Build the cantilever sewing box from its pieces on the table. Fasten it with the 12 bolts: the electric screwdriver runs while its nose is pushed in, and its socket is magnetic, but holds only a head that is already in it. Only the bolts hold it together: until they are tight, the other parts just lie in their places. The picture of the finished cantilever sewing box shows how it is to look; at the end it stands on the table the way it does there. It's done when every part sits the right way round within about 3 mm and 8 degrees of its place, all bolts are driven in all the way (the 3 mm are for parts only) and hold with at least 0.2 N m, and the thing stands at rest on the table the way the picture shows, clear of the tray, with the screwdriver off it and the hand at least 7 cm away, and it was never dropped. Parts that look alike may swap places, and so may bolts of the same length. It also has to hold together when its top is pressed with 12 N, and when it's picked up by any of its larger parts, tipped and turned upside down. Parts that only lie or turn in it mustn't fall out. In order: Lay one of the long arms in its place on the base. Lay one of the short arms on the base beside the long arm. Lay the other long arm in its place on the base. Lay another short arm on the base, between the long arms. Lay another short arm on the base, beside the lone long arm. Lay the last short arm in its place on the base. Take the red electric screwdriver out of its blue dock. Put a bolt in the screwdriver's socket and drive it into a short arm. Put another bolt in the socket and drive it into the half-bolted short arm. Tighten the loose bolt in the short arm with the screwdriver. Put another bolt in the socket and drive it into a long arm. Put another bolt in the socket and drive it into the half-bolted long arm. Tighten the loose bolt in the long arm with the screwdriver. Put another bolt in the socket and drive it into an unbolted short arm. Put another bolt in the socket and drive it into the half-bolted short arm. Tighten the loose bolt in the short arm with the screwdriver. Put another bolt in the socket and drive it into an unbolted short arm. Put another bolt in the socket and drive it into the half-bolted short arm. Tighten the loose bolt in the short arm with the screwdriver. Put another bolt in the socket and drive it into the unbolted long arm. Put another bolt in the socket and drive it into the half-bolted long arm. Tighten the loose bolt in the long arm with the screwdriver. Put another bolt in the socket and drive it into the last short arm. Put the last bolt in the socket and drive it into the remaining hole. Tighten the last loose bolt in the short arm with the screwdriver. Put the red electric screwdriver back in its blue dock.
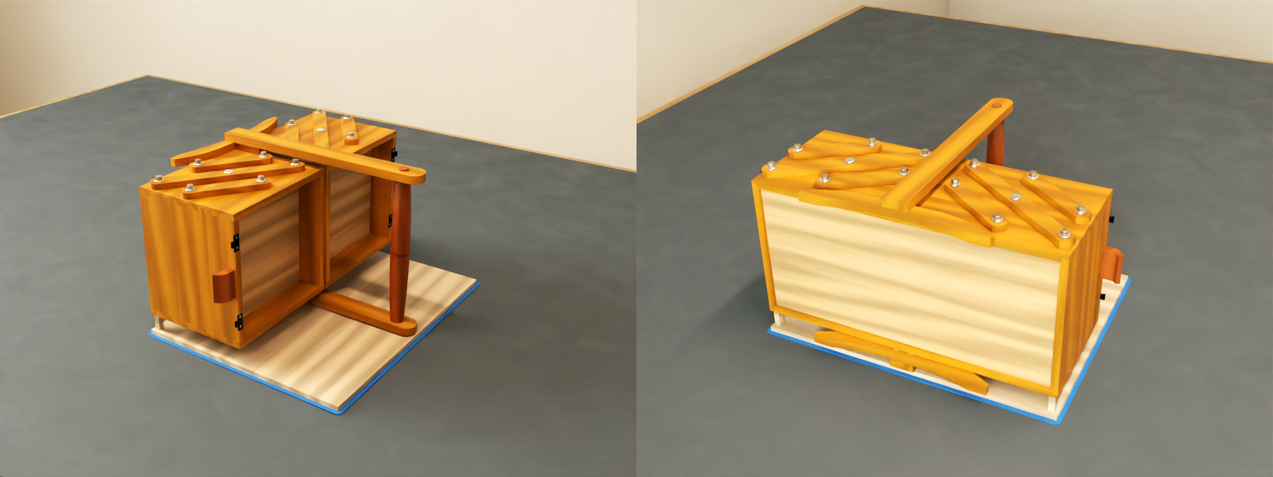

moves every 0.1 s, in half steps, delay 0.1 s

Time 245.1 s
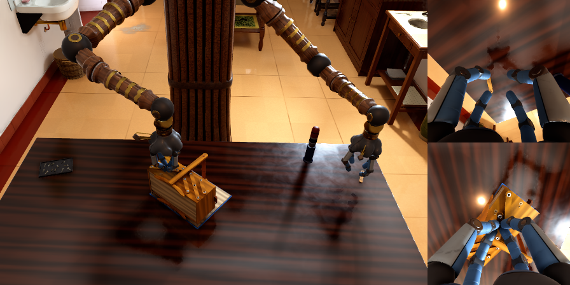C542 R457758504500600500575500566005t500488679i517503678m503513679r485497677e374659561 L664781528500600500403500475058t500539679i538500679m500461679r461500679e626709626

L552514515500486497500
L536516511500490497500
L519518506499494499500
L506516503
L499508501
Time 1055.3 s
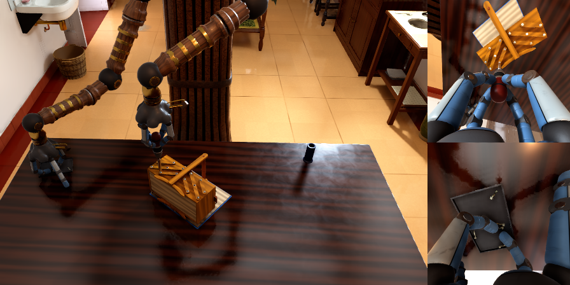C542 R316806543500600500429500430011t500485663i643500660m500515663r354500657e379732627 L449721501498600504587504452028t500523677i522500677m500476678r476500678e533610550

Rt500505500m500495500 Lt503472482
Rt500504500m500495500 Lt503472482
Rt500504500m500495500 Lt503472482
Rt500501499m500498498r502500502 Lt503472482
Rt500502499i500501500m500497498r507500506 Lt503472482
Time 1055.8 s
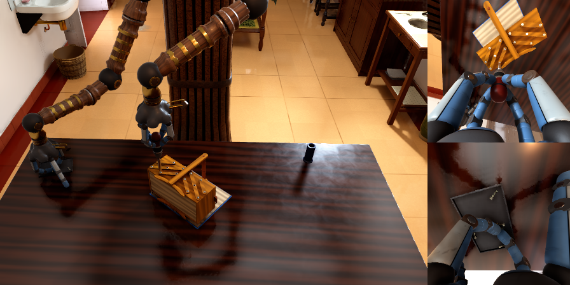C542 R316806543500600500429500430000t500492663i642500661m500508663r354500657e379732627 L449721501498600504587504452028t500523677i522500677m500476678r476500678e533610550

Ri498500502m500498498r507500506 Lt503472482
Ri497500502r506500505e508500486 Lt503472482
Ri498500502r506500504 Lt503472482
Ri498500501 Lt503472482
Ri496500503r504500503 Lt503472482
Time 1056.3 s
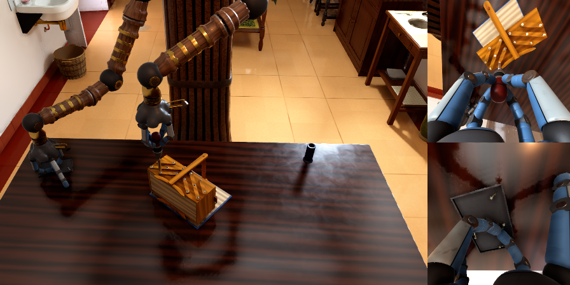C542 R316806543500600500429500430000t500493663i639500664m500508662r362500664e381733626 L449721501498600504587504452028t500523677i522500677m500476678r476500678e533610550

Rr504500503 Lt503472482
Ri495500503 Lt503472482
Ri497500502 Lt503472482
Ri497500502 Lt503472482
Ri497500502 Lt503472482
Lt503472482
Lt503472482
Lt503472482
Lt503472482
Lt503472482
Lt503472482
Lt503472482
Lt503472482r536500475
Lt503472482
Lt503472482
Lt503472482
Lt503472482
Lt503472482
Lt503472482
Lt503472482
Lt503472482
Lt503472482
Lt503472482
Lt503472482
Lt503472482
Lt503472482
Lt503472482
Lt503472482
Rt500502498 Lt503472482
Lt503472482
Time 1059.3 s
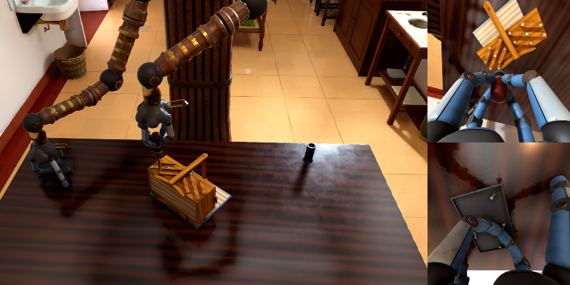C542 R316806543500600500429500430000t500493663i634500667m500508662r365500667e381733625 L449721501498600504587504452028t500523677i522500677m501476678r476500678e533610550

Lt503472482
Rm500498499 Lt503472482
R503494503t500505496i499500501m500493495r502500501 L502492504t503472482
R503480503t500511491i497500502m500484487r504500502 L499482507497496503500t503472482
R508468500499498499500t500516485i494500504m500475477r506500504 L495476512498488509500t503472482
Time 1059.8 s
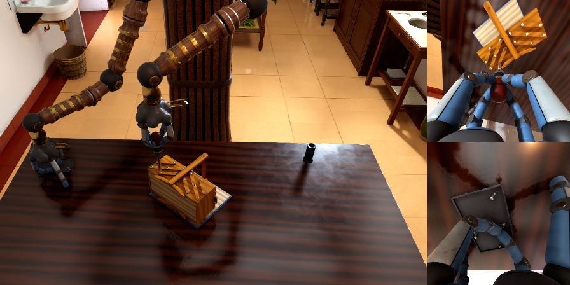C542 R316805543500600500429500430000t500493662i633500667m500508662r367500667e381733626 L449720502498600504588504452028t500523677i522500677m501476678r476500678e533609550

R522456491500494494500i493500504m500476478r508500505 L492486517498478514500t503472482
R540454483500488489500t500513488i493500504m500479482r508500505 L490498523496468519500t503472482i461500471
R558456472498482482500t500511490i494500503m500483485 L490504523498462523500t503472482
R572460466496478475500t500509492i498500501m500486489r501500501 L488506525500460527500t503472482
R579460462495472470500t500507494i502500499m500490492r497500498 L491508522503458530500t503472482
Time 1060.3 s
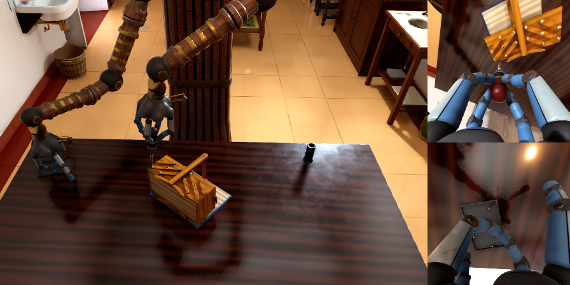C542 R327794538510599499437506422000t500494662i624500673m500507662r376500673e381732624 L445719506482598499596518477028t500523677i522500677m500476678r476500678e540604551

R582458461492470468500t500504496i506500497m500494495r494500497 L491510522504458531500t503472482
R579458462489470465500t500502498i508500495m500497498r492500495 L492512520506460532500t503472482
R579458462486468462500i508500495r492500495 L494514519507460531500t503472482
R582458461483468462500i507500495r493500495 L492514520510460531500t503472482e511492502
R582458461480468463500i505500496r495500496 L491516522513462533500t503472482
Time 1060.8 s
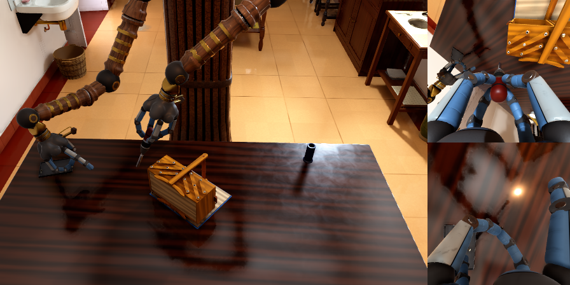C542 R349783527541591497465513407000t500493662i633500668m500507662r367500668e379728617 L441723511457590491588544516028t500523677i522500677m500476678r476500678e550600552

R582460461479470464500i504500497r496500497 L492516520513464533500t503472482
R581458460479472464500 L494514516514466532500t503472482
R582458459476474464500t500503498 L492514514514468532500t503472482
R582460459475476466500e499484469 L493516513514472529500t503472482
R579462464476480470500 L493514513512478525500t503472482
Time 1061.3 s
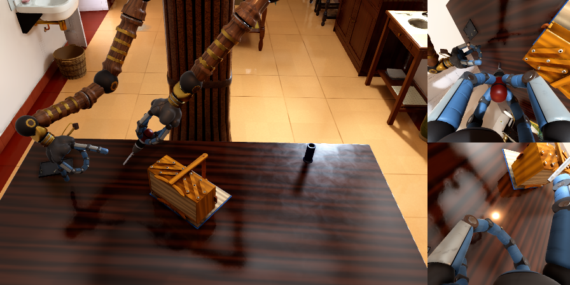C542 R372772516569572496494499400000t500493662i638500664m500507662r362500664e380724608 L437728514436575484561563548028t500523677i522500677m500476678r476500678e548597553

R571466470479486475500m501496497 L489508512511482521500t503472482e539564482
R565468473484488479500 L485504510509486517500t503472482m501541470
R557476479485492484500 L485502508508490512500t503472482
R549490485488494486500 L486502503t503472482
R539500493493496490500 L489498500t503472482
